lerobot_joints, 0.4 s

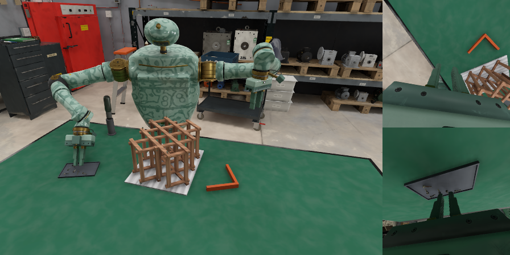R joints 78 73 -87 120 -159 62 47, 541 -342 37, 61 1 -79, -2 100 0, 13. L joints 124 76 -86 106 159 -144 124, 440 419 274, 0 0 -100, 56 -83 0, 26. Torso joints 218. Base. Camera 1320 127 628, -88 2 -47, 1 100 2
{"right_j1.pos": 77.5, "right_j2.pos": 73.3, "right_j3.pos": -86.8, "right_j4.pos": 119.8, "right_j5.pos": -158.8, "right_j6.pos": 62.0, "right_j7.pos": 46.7, "right_grip.pos": 12, "left_j1.pos": 123.8, "left_j2.pos": 76.3, "left_j3.pos": -85.9, "left_j4.pos": 106.4, "left_j5.pos": 159.2, "left_j6.pos": -144.5, "left_j7.pos": 124.4, "left_grip.pos": 24, "t1.pos": 218.4, "forward.pos": 0.0, "left.pos": 0.0, "turn_left.pos": 0.0}

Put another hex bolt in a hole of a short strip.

{"right_j1.pos": 77.6, "right_j2.pos": 72.8, "right_j3.pos": -86.8, "right_j4.pos": 119.2, "right_j5.pos": -158.7, "right_j6.pos": 62.1, "right_j7.pos": 46.5, "right_grip.pos": 13, "left_j1.pos": 123.8, "left_j2.pos": 76.3, "left_j3.pos": -85.9, "left_j4.pos": 106.4, "left_j5.pos": 159.2, "left_j6.pos": -144.5, "left_j7.pos": 124.4, "left_grip.pos": 24, "t1.pos": 218.4, "forward.pos": 0.0, "left.pos": 0.0, "turn_left.pos": 0.0}
